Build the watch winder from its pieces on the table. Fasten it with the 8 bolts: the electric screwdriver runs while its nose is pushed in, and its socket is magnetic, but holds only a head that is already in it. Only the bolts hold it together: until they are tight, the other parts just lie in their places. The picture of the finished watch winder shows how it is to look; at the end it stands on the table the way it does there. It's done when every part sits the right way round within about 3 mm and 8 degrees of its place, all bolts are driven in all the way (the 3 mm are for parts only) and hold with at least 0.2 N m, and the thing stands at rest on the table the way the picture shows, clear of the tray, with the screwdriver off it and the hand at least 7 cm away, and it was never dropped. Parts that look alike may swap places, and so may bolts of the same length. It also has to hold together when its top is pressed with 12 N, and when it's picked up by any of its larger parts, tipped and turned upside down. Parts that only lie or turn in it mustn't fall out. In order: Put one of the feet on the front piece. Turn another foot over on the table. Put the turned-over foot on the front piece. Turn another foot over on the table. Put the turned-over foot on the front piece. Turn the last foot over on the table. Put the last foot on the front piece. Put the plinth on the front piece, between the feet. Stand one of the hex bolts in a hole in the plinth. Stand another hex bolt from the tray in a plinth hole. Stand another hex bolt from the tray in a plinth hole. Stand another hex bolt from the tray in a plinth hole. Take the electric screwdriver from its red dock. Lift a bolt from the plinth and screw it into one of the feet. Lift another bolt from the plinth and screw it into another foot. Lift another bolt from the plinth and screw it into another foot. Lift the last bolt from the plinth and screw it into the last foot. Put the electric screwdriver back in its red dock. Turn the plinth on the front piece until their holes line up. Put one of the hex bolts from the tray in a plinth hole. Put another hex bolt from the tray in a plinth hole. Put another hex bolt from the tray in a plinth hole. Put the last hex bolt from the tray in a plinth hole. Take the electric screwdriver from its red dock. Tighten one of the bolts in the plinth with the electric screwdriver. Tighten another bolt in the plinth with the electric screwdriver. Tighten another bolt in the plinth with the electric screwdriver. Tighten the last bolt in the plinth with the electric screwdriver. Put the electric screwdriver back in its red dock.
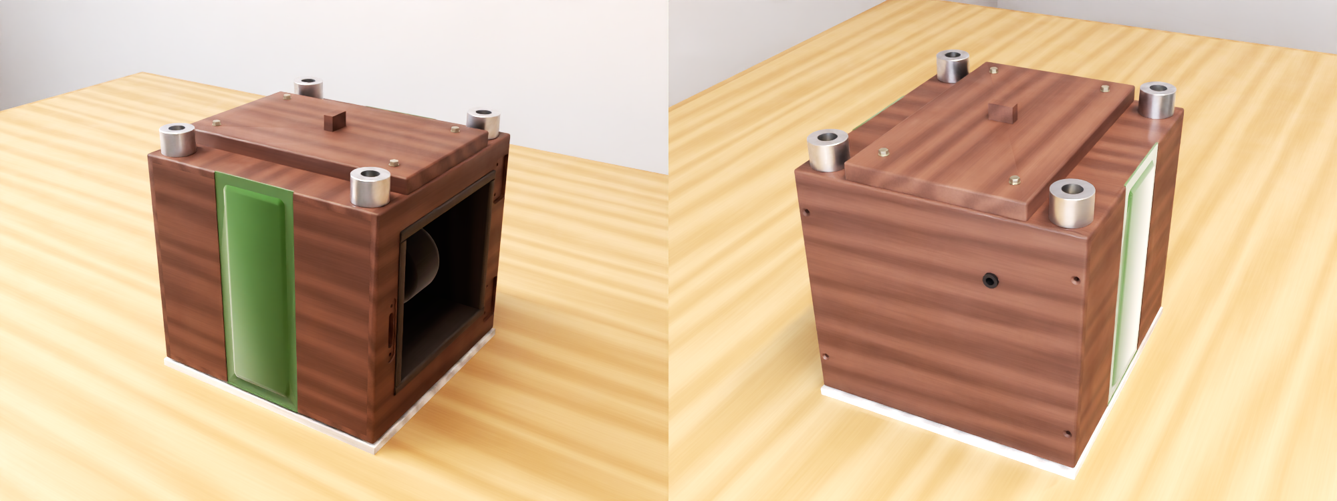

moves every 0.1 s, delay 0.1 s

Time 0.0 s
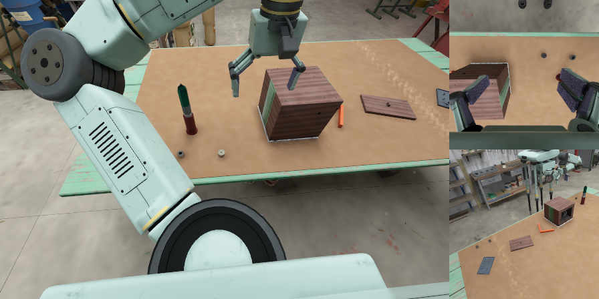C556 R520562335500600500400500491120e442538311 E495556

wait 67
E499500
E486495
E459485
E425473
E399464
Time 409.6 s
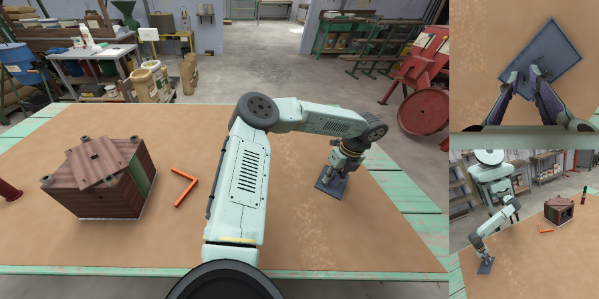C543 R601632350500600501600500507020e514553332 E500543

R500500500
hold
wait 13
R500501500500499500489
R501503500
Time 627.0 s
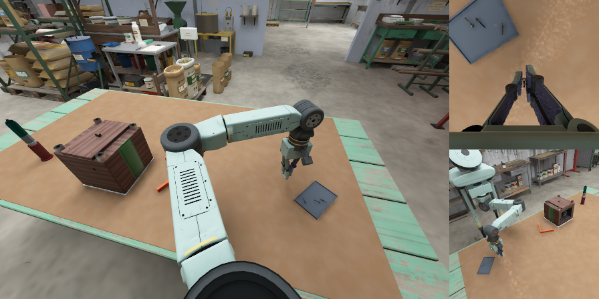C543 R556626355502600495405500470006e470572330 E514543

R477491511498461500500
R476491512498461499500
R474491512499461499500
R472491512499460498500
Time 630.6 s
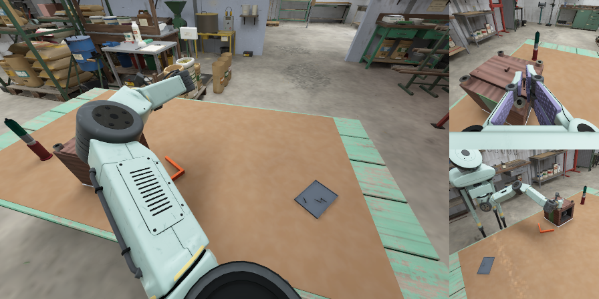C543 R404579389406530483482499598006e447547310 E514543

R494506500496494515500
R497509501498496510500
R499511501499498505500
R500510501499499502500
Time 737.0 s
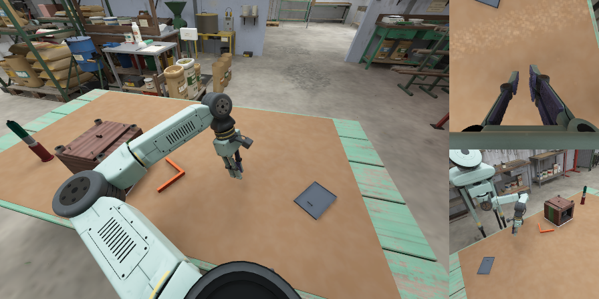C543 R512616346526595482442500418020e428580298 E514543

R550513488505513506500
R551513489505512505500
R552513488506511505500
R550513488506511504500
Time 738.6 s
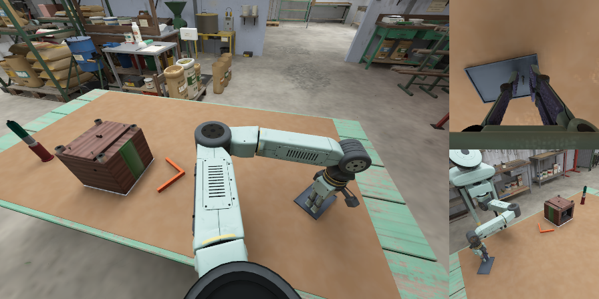C543 R580640327499600500410499456020e491574336 E514543

hold
hold
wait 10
R501501500500500500490
R502502501500498500500
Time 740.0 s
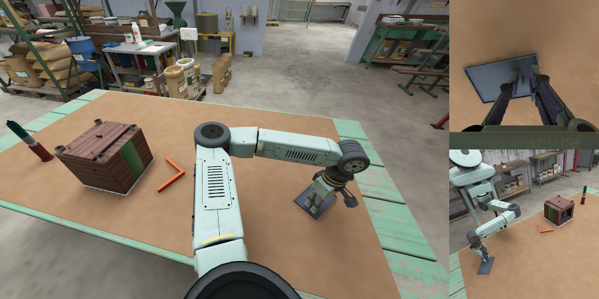C543 R580640328500600500410500456020e490575336 E514543

R502503502500496500500
R501504502500496500500
R500504501500497500500
R500505500
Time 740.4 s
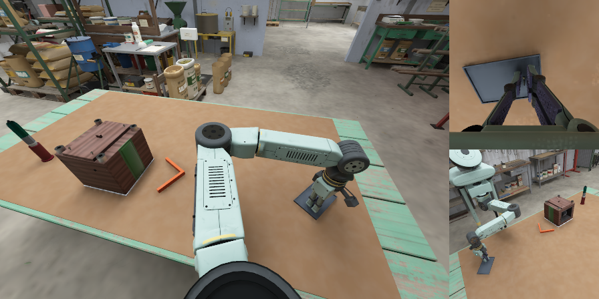C543 R581641328500600500412500453010e491575336 E514543

R500505500
R501505500
R500500500
hold
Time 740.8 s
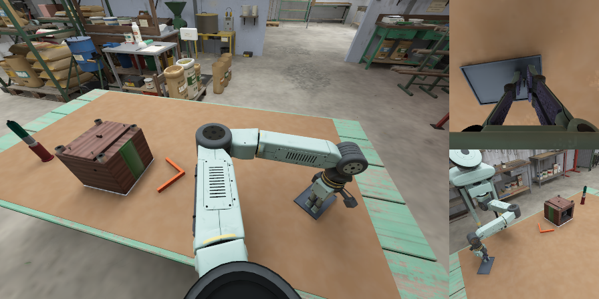C543 R581642328500600500413500452010e491576336 E514543

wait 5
R501501500
R501503500
hold
hold
hold
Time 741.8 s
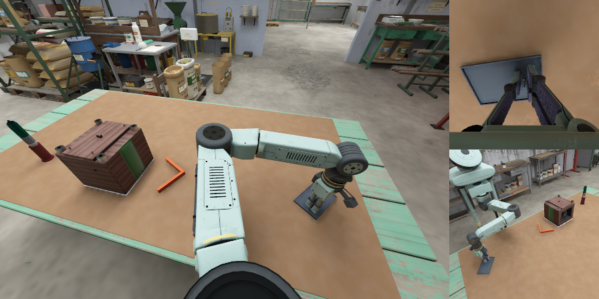C543 R581642328500600500413500452010e491576336 E514543

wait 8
R500503500500500500495
R500503500500500500495
R500503500500500500495
hold
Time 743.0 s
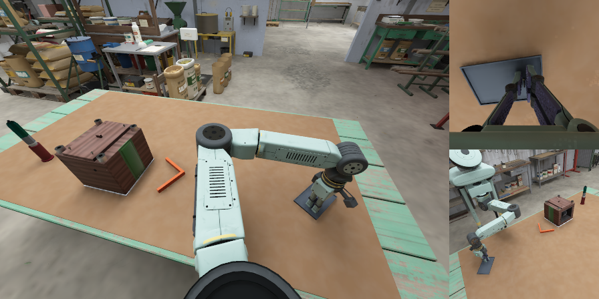C543 R581643328500600500412500452007e491576336 E514543

hold
hold
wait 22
R500497500
R500488500
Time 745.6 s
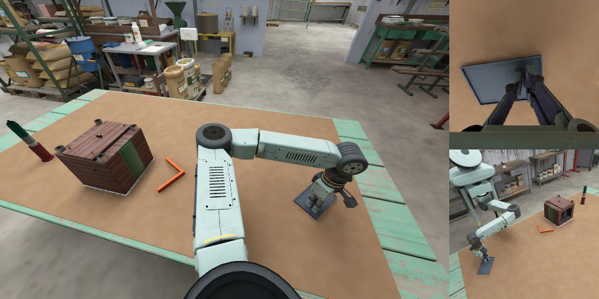C543 R581642328500600500412500452006e491576336 E514543

R500472500
R500457500
R500450500
R500449501
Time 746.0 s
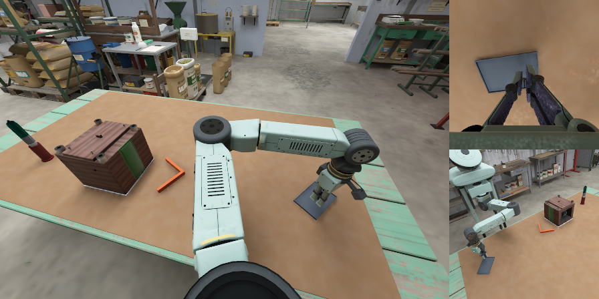C543 R581629328500600500413500452006e491570335 E514543

R500448501
R501448500
R501448500
R500449501
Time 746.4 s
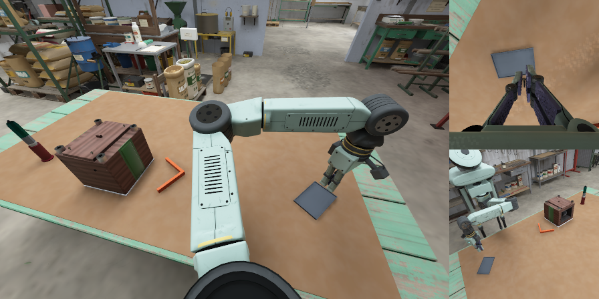C543 R581606328500600500412500452006e491559334 E514543

R500452501
R499455501
R499465501
R499476501
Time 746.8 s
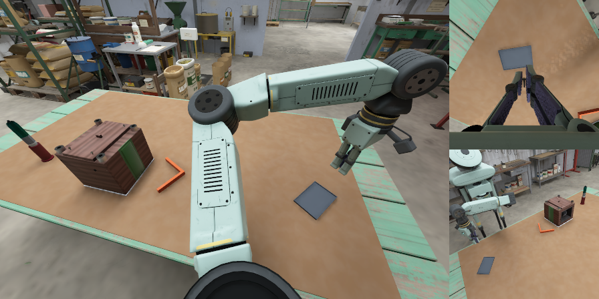C543 R580586329500600500413500452006e493549331 E514543

R500486500
R500491500
hold
R500499500
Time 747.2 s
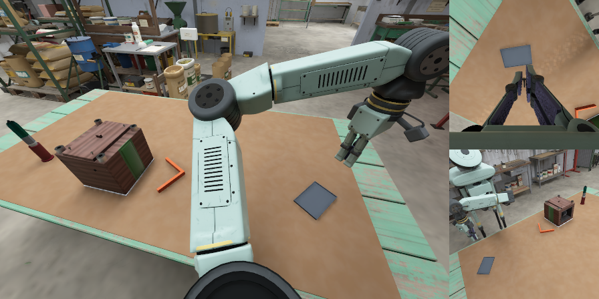C543 R580580329500600500413500452006e494545330 E514543

hold
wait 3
B499502500
B497507500
B495512500
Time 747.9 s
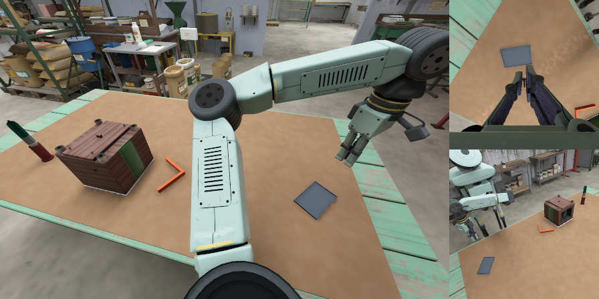C543 R580580329499600500413500452006e494545329 E514543

R499499500 B494517500
B492522500
B491526500
B489529500
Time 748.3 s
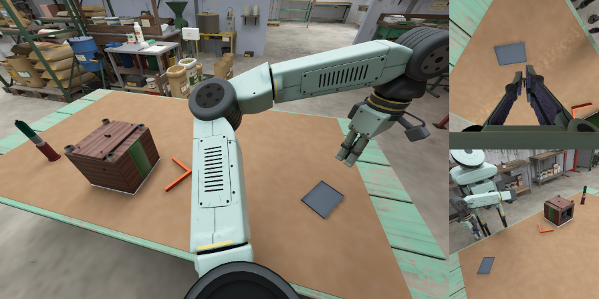C543 R580580329499600500413500452006e495545330 E514543

B488533500
B486536500
B485538500
B485540500
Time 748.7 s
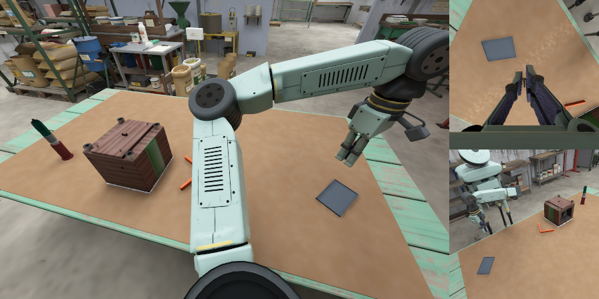C543 R580580329500600500413500452006e496545330 E514543

B484543500
B484543500
B483545500
B484544500
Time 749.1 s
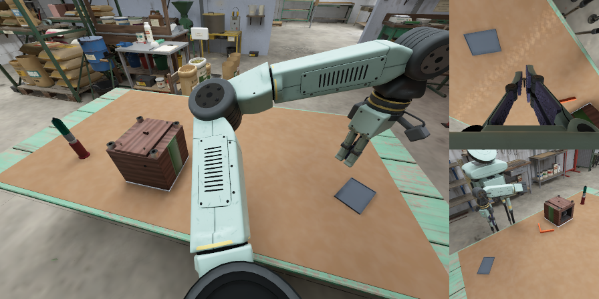C543 R580580329500600500413500452006e497545330 E514543

B484543500
R500500500 B485540500
B485539500
B486538500
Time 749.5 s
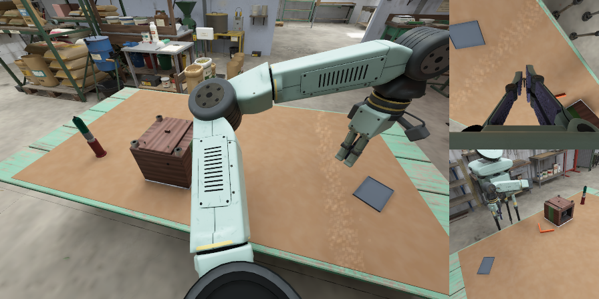C543 R580580329500600500413500452006e496545330 E514543

B487535500
B489531500
B490527500
B491523500
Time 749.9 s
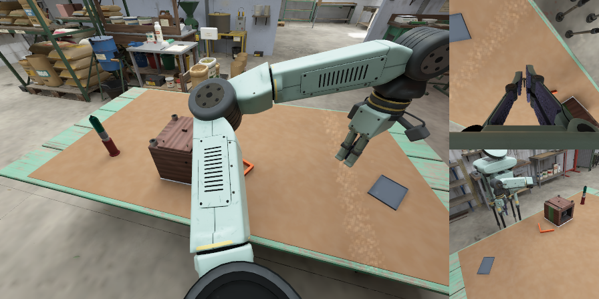C543 R580580329500600500413500452006e496545330 E514543

B493518500
B495513500
B497509500
hold
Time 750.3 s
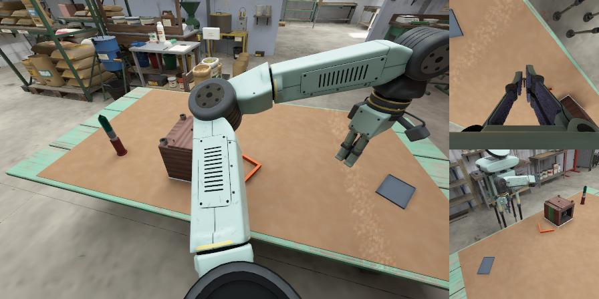C543 R580580329500600500413500452006e495545329 E514543

hold
hold
hold
hold
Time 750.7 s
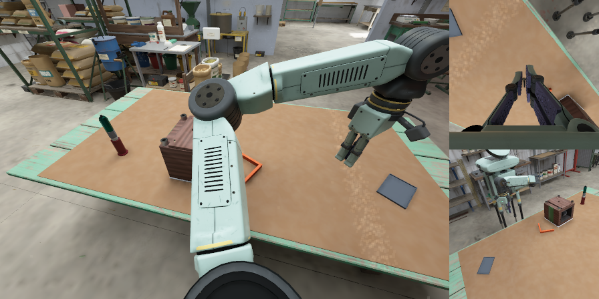C543 R580580329500600500413500452006e494545329 E514543

hold
hold
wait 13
R497500502499499499500
R494500504498498499500
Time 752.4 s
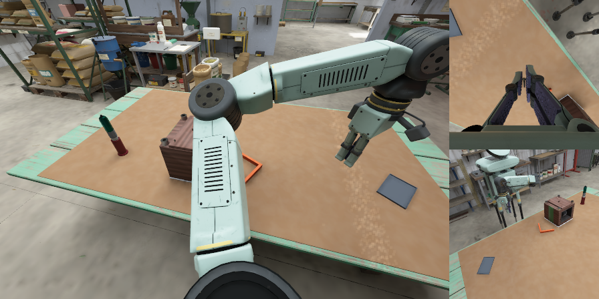C543 R580580329500600500413500452006e494545329 E514543

R489500506497496498500
R484500509495494497500
R474501515492490495500
R464502521490487492500e455516495
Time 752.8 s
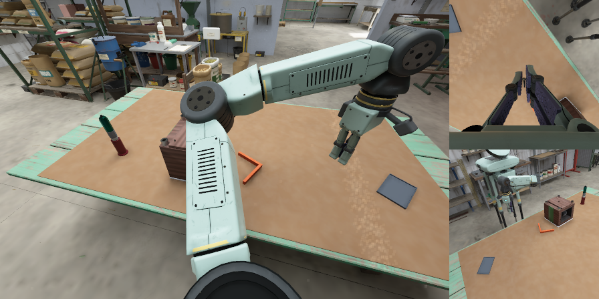C543 R576580331503600496415500447006e488547330 E514543

R458502524489485490500e446510487
R455502526488484490500
R456501526489485490500
R456501525490485489500
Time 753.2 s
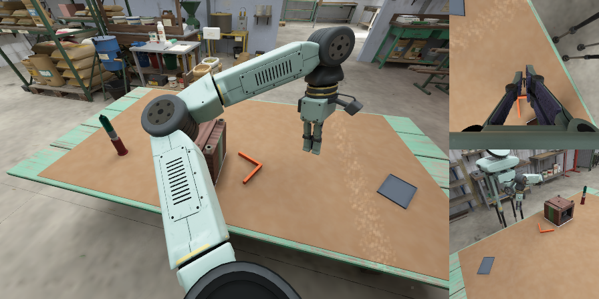C543 R559580341519597482429501430006e468553326 E514543

R455501526490484488500
R456500526491484487500
R456501527492484487500e465524479
R456501526493484486500
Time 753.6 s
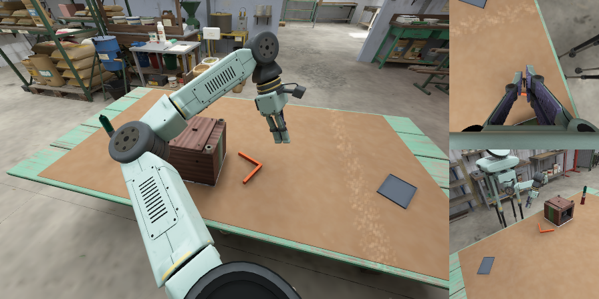C543 R540580352540588475447501415006e450565318 E514543

R458502526494485486500
R457502528495484486500
R455500529496484486500
R455498528497484485500
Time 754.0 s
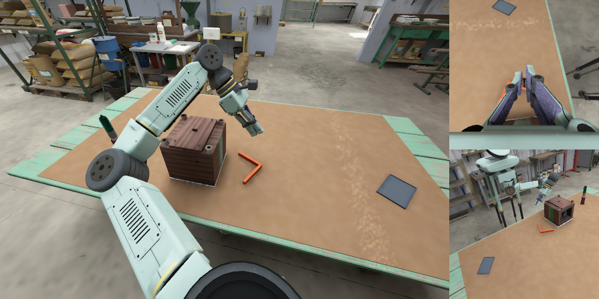C543 R522581364563575480469501405006e438576309 E514543

R456498528497484485500
R457500527498484485500
R457500528500484485500
R457500529500484485500
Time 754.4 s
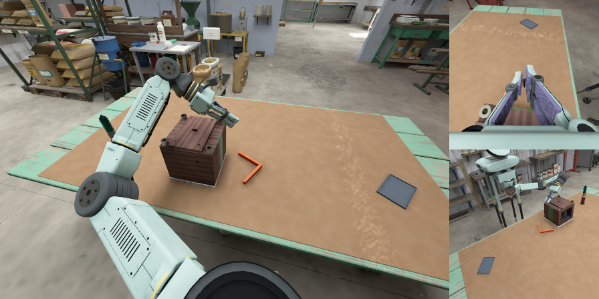C543 R502581376582557494492501400006e431587302 E514543

R456500529501484484500
R456500527502484485500
R455501527503484485500e495518487
R455503527504484485500
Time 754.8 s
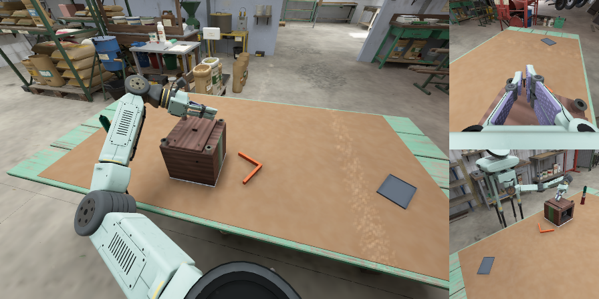C543 R483581388592537515516501401006e429595296 E514543

R458506526505484486500
R461507524505486488500
R472509518504489491500
R486510511503494495500
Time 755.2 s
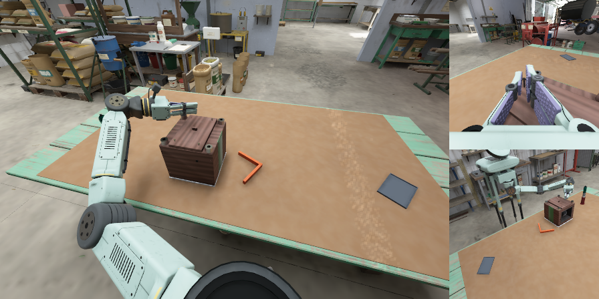C543 R465582399591517537537502407006e429602293 E514543

R495509505501497498500
R498507501
R500505500
hold
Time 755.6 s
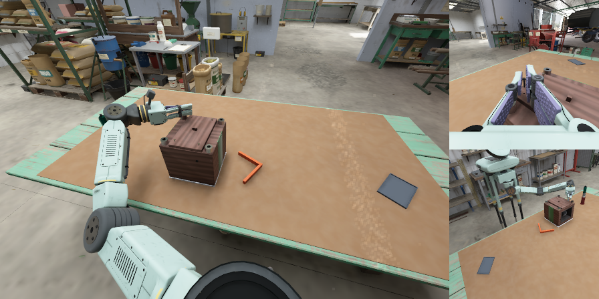C543 R461586402590511543543502410006e430606293 E514543

hold
hold
hold
hold
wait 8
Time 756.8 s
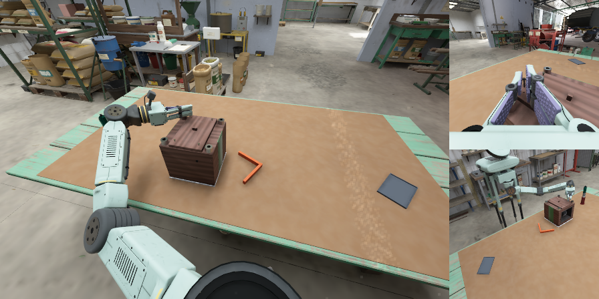C543 R461586402590512543543502410006e430606293 E514543

hold
R500501500
R499503500
R499505500
R499505500
R500505500
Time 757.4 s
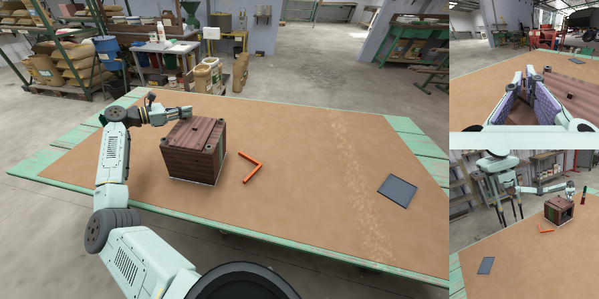C543 R461588402590512543543502410006e430607293 E514543

R500505500
R500504501
R499503501
R499502500
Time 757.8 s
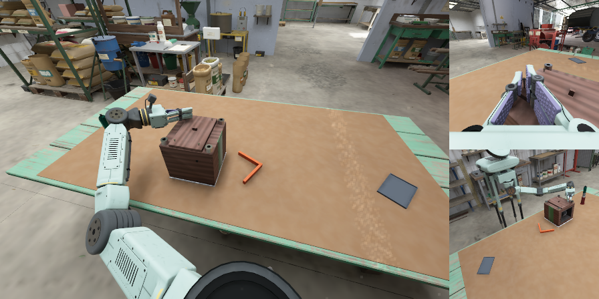C543 R461590402590512543543502410006e430608292 E514543

hold
R500501500
hold
R501501501
hold
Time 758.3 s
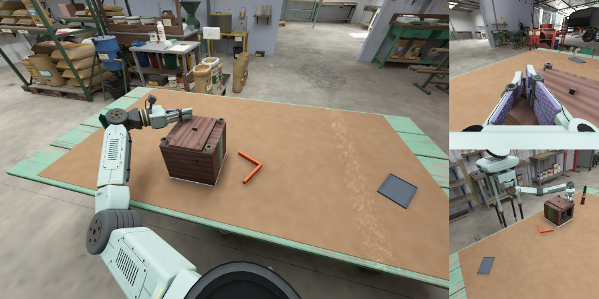C543 R460590402590511543543502410006e430608292 E514543

R501501500
hold
hold
R499500499
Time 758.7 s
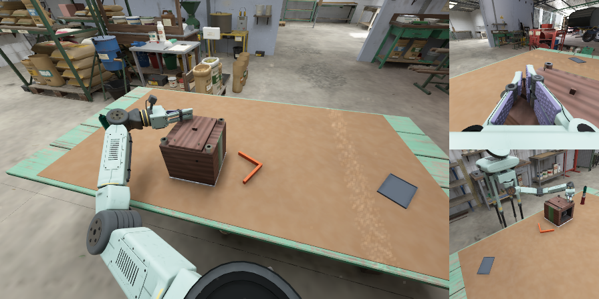C543 R461590402590512543543502410006e430608292 E514543

hold
R500500500
hold
R501500501
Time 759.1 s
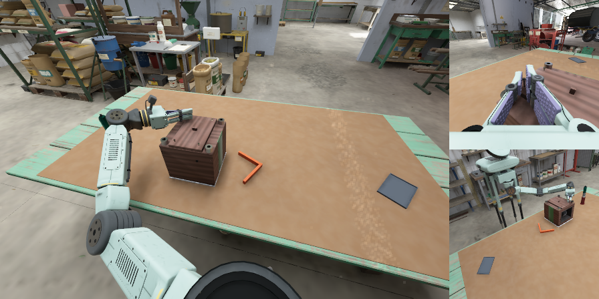C543 R461590402590512543543502410006e430608292 E514543

hold
hold
R500501500
R499502500
